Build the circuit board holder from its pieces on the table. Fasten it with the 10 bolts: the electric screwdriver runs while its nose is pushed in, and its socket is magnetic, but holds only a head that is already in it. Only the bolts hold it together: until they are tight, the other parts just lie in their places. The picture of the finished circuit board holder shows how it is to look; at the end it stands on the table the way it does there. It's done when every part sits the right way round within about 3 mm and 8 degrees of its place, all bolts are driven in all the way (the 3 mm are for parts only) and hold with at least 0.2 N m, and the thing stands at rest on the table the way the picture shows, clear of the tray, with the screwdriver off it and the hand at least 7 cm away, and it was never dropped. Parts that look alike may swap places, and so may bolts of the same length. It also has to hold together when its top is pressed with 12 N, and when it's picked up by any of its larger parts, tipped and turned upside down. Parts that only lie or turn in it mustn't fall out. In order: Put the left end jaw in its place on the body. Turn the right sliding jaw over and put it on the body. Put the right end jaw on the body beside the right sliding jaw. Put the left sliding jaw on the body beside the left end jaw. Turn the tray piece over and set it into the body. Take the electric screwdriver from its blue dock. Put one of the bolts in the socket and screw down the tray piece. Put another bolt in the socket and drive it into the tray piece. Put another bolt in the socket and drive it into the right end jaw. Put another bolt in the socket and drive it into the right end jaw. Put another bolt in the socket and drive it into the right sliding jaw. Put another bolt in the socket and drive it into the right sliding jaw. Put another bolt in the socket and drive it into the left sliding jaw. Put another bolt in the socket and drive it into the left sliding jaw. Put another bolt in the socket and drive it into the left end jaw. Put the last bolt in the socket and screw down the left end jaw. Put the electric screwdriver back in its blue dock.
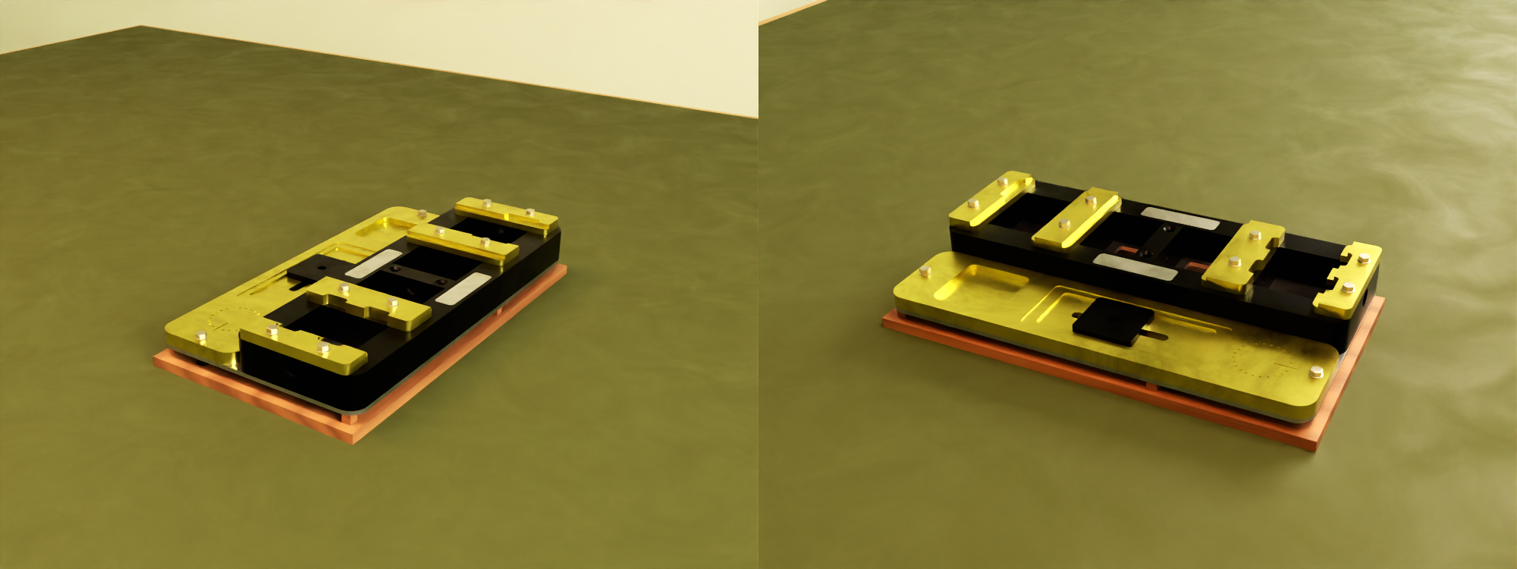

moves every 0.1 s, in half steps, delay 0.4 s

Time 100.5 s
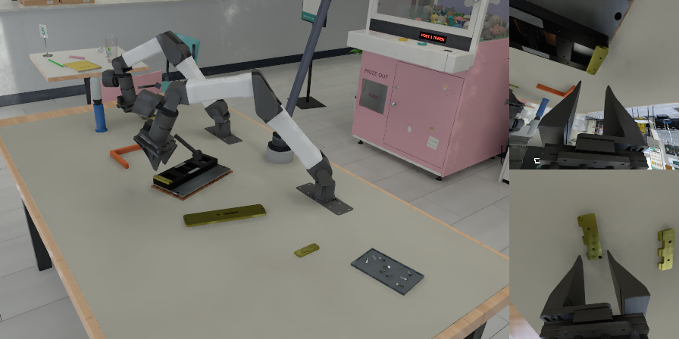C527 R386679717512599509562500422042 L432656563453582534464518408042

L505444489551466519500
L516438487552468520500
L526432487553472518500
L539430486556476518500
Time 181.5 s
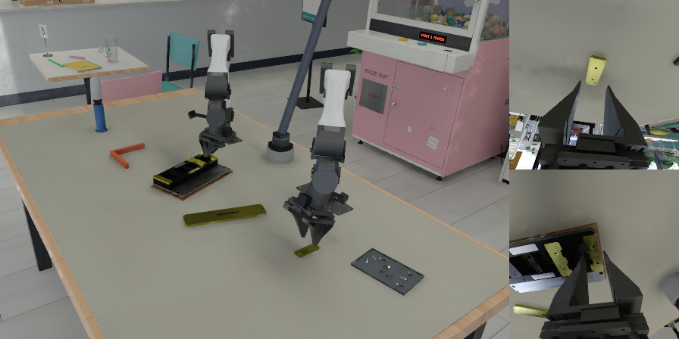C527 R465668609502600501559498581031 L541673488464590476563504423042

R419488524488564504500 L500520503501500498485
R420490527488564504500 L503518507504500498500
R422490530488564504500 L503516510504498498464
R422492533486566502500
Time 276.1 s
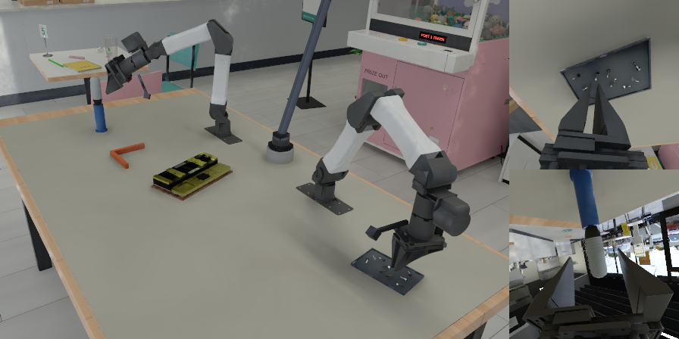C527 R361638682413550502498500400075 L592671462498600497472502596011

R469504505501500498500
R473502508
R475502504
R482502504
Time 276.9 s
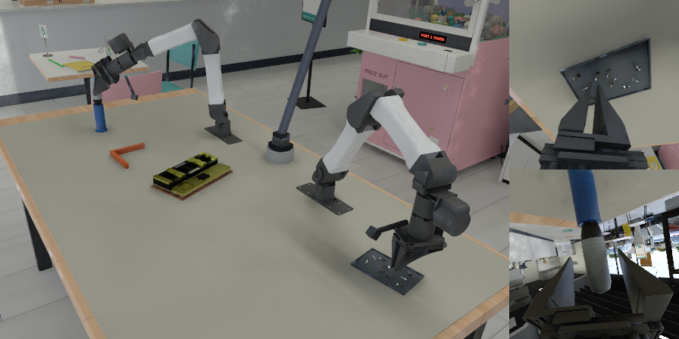C527 R349640682414550502498500400075 L592671462498600497472502596011

hold
hold
R495500504501502498460
R495500504501502498460
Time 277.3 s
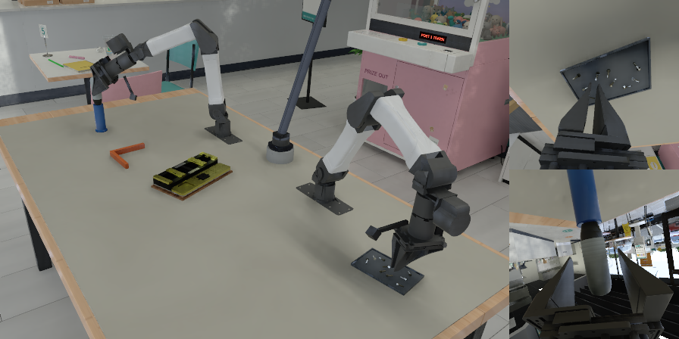C527 R348640682414550502498501400060 L592671462498600497472502596011

R495502507501502498490
R495502507502502501490
R495500504502502501490
hold
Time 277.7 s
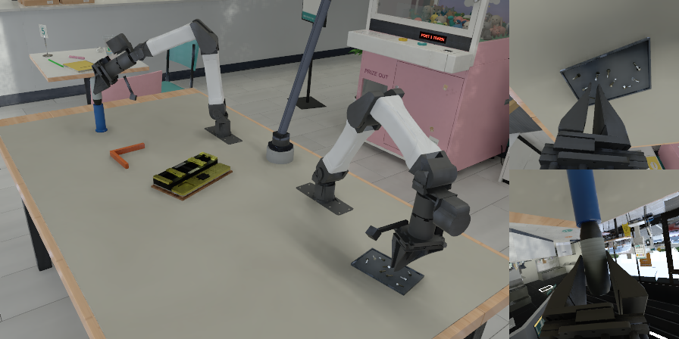C527 R348640682414551502498500400037 L592671462498600497472502596011

R495502507
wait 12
L500506503501500498500
L496508499500498497500
L494512498497496498500
L494514501497496498500
L497516505500498497500
L498520503501498498500
L498524503503498500500
L496524502
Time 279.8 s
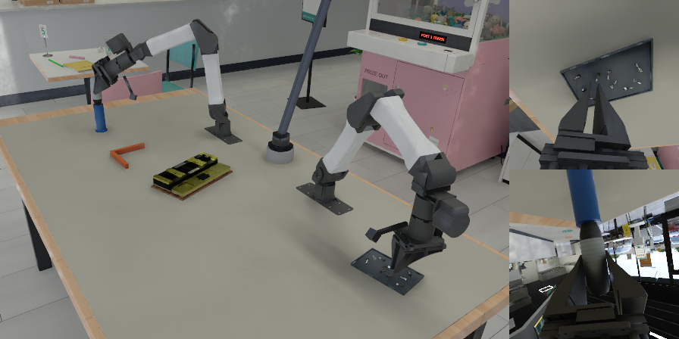C527 R348640682414551502498500400037 L591673462498600496471503596011

L495526504
L495528507504500501500
L496528509507500500500
hold
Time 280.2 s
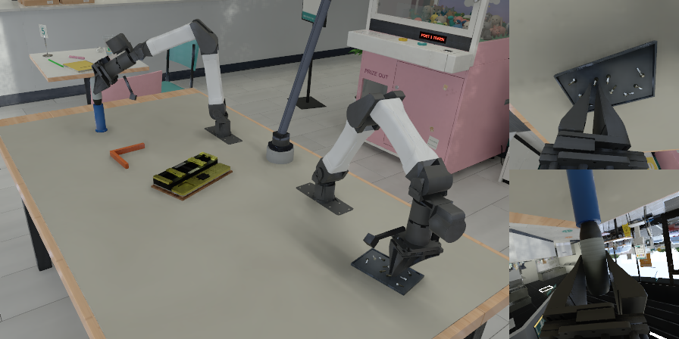C527 R348640682414551502498500400037 L591677463499600497470502595011

L496526509507500500497
hold
L495526511509500501497
hold
hold
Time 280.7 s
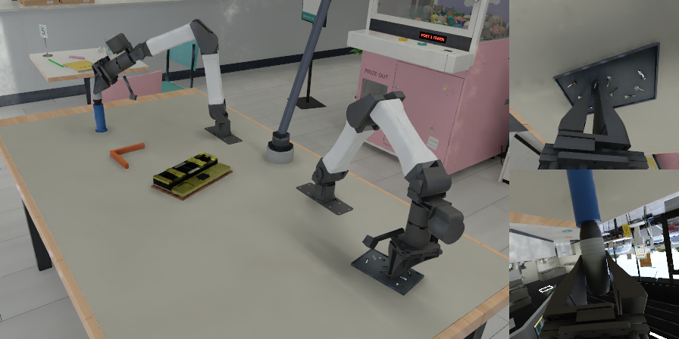C527 R348640682414551502498500400037 L591677463499600497470503595011

hold
hold
L495526511507500500506
hold
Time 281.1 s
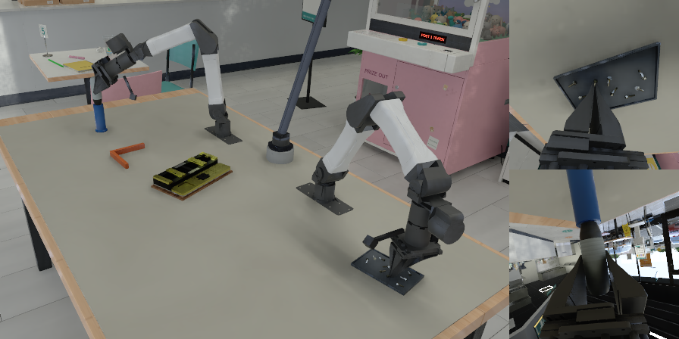C527 R348640682414551502498500400037 L591677463499600497470503595002

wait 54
R494490505500502503500
R492458504502502511500
R490424500502500518500
R483394503501502526500
R480366503501502530500
R481340499
R481322496
R481316496499500529500
R480318493
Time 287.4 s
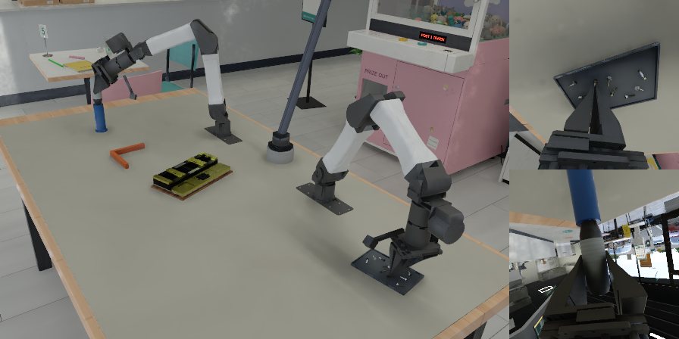C527 R348638682414551502498500400037 L591677463499600497470503595002

R481322489499498526500
R484338474499496526500
R495370438498490528500
R506402401496482529500
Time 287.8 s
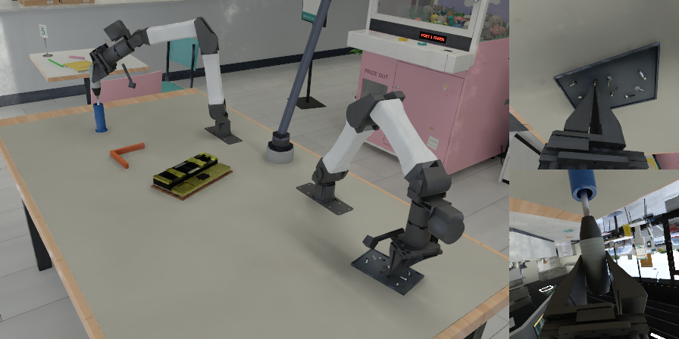C527 R348622681414551502498501400037 L591677463499600497470503595002

R511426380498476528500
R518424381496474529500
R525414385496476534500
R528402388492476539500 L494516508506500502500
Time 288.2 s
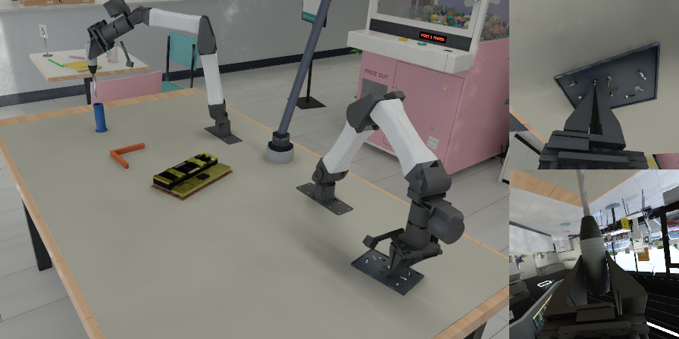C527 R349604675411546498502501400037 L591677463499600497470503595002

R533400388489476539500 L496486499502500501500
R538406387489476536500 L491456496497502500500
R544412389487478535500 L475434497495508504500
R551418389486476534500 L453426504493516507500
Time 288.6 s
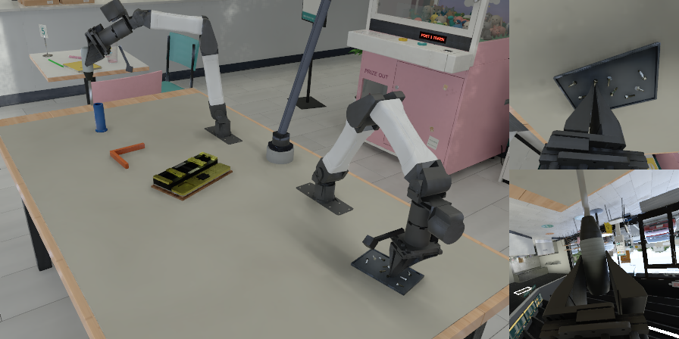C527 R353605653413546484519501402037 L591677463499600497470503595002

R560420395484476533500 L424438517495524514500
R563418400484476533500 L402458528497530518500
R570416405482476532500 L389472539499534522500
R573414407480476532500 L389480549503534524500
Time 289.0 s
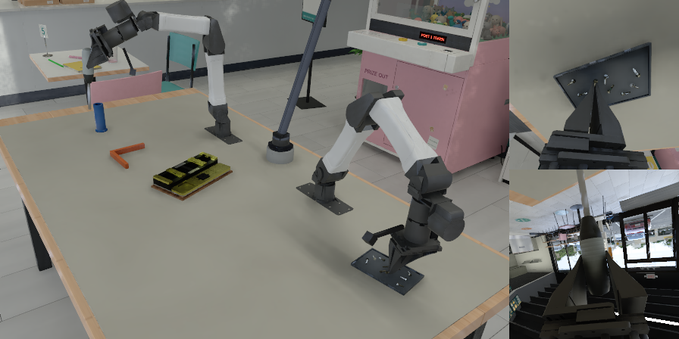C527 R362602633414540469535501406037 L588672464496600498472501596002

R577414412478476531500 L396480554504534525500
R579412416476476530500 L398478558504534525500
R584412420475476529500 L397472562503534524500
R588414425473476528500 L398470565501534526500
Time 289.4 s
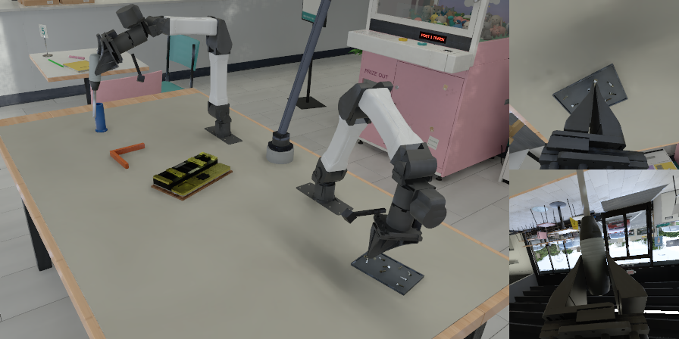C527 R375603614419537454550502413037 L571666468485599499490500600002

R591418430471476526500 L401472570501534526500
R593420434471474524500 L409474573503534527500
R597420439469474522500 L416474577504534525500
R601418444468476521500 L421472581505534528500
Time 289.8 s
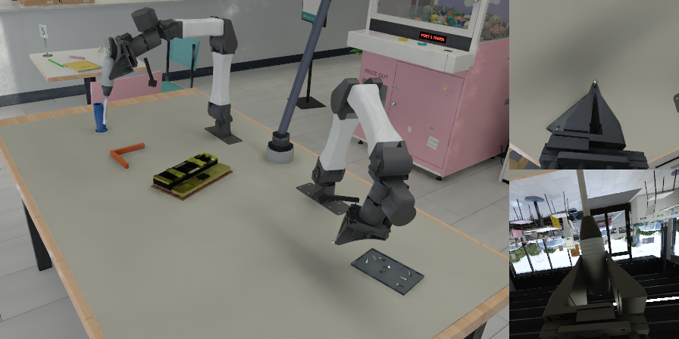C527 R391601599426532440564502423037 L552663478470595506512497599002

R605416449466476520500 L424472586505532528500
R605416452464474519500 L428472591505532528500
R609418457464474516500 L435470596505532528500
R613418462464474513500 L441468598506532529500
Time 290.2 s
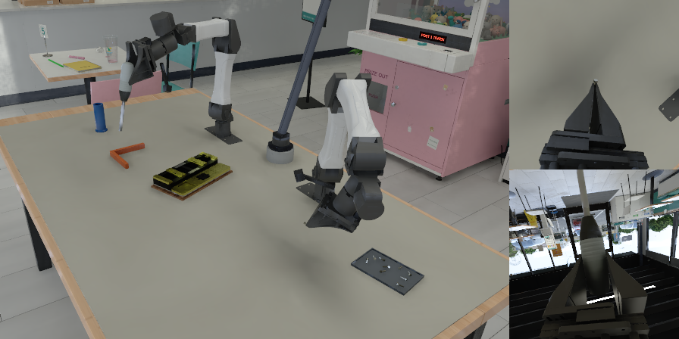C527 R409602587437527427576502435037 L536659491458589516533499595002

R614418468463474511500 L445466598508530527500
R615416476461474509500 L449464599509530529500
R615420486461474509500 L458466600509528529500
R617422495461474507500 L466468603508528530500
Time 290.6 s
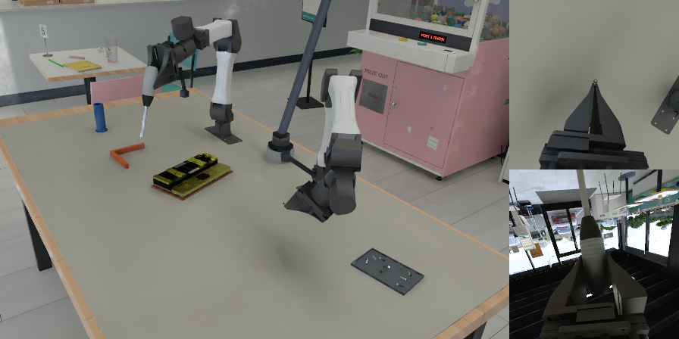C527 R429602579450522416586502450037 L523654507447580528551503586002

R617422497460472504500 L471468607510528531500
R616420502460472501500 L475468605511528530500
R617420512460472498500 L478472600509524529500
R615420521461472497500 L479478595507520525500
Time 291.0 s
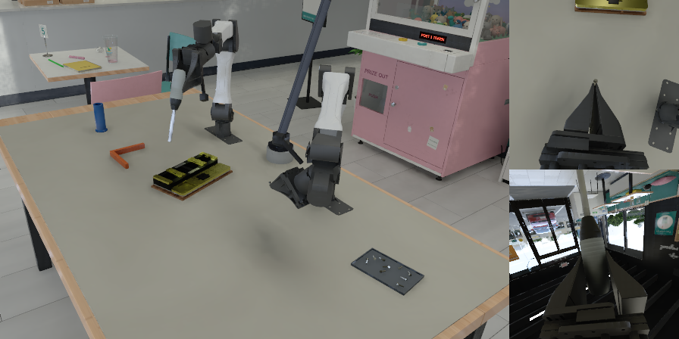C527 R451602575466517407594501466037 L515649524441569542565509576002

R612420528460472494500 L478484590506514519500
R606418531461474492500 L476492576506510512500
R590420532463478491500 L474496560505506506500
R574422530465482490500 L474498548
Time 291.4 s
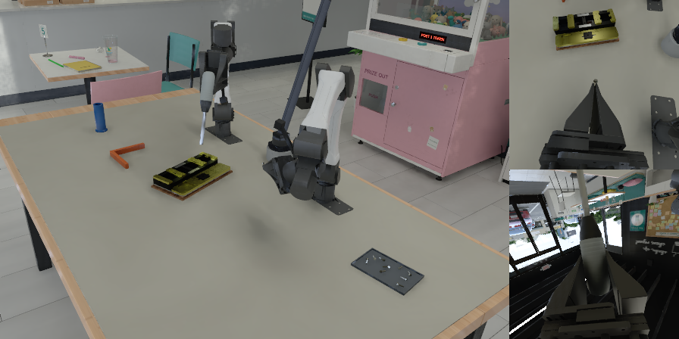C527 R473602576485512402599500485037 L510644542438555556574518565002

R556424528466484488500 L478498538503502502500
R541424522468488487500 L482500532
R522422513 L486500527503500502500
L489498522503500502500
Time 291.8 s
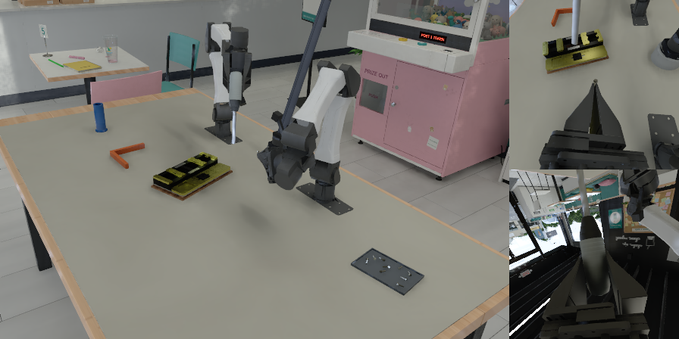C527 R493603581502507400600499502037 L506642556439549562577521560002

hold
hold
hold
hold
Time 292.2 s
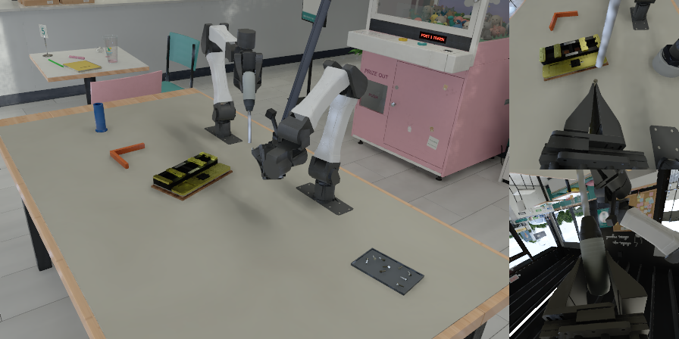C527 R500603584509505401600498509037 L502642561439548563578521559002

hold
hold
hold
hold
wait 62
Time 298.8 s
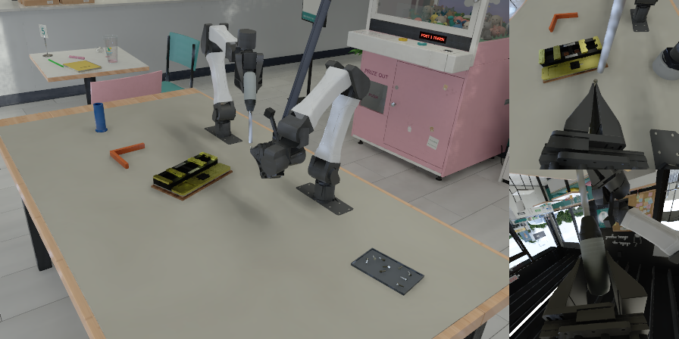C527 R500603584509505401600498509037 L502642562439548563578521559002

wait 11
L500498507
L501496513503500500500
L500492517
L498488513
L496486509
L495486507
L497486505
L498486503500500503500
